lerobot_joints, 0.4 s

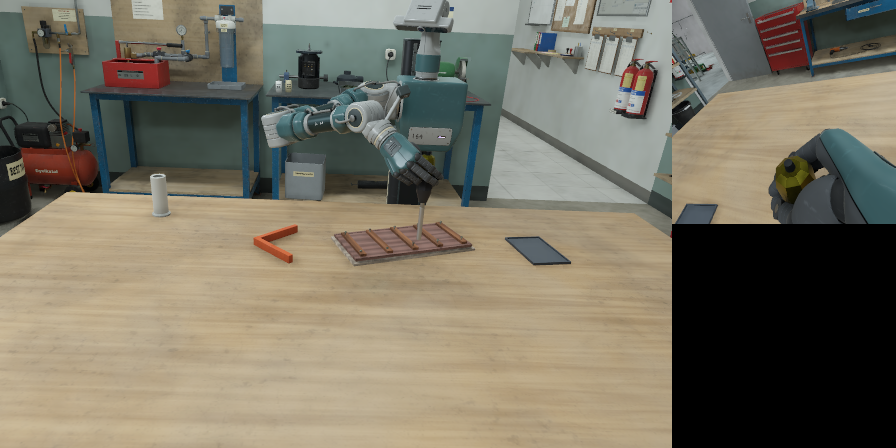R joints 73 54 -62 105 83 -46 68, 593 -57 194, -2 79 -61, 100 -1 -4, 0, tips 14 39 122, 22 49 123, 6 50 123, -10 44 55, -22 42 51. Torso joints 537. Base. Camera 1684 -306 527, -92 2 -38, 1 100 4
{"j1.pos": 73.0, "j2.pos": 54.4, "j3.pos": -62.4, "j4.pos": 105.2, "j5.pos": 83.1, "j6.pos": -46.5, "j7.pos": 67.7, "grip.pos": 0, "thumb_x.pos": 14.0, "thumb_y.pos": 39.4, "thumb_z.pos": 121.6, "index_x.pos": 22.0, "index_y.pos": 49.2, "index_z.pos": 123.4, "middle_x.pos": 5.9, "middle_y.pos": 49.9, "middle_z.pos": 123.4, "ring_x.pos": -10.1, "ring_y.pos": 43.8, "ring_z.pos": 55.4, "little_x.pos": -21.9, "little_y.pos": 42.0, "little_z.pos": 51.0, "t1.pos": 537.2, "forward.pos": 0.0, "left.pos": 0.0, "turn_left.pos": 0.0}

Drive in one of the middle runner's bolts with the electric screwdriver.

{"j1.pos": 73.1, "j2.pos": 54.4, "j3.pos": -62.4, "j4.pos": 105.2, "j5.pos": 83.1, "j6.pos": -46.6, "j7.pos": 67.7, "grip.pos": 0, "thumb_x.pos": 13.2, "thumb_y.pos": 68.9, "thumb_z.pos": 106.4, "index_x.pos": 20.9, "index_y.pos": 41.1, "index_z.pos": 120.3, "middle_x.pos": 4.9, "middle_y.pos": 36.9, "middle_z.pos": 114.4, "ring_x.pos": -10.0, "ring_y.pos": 42.4, "ring_z.pos": 56.6, "little_x.pos": -21.2, "little_y.pos": 41.3, "little_z.pos": 51.3, "t1.pos": 537.3, "forward.pos": 0.0, "left.pos": 0.0, "turn_left.pos": 0.0}
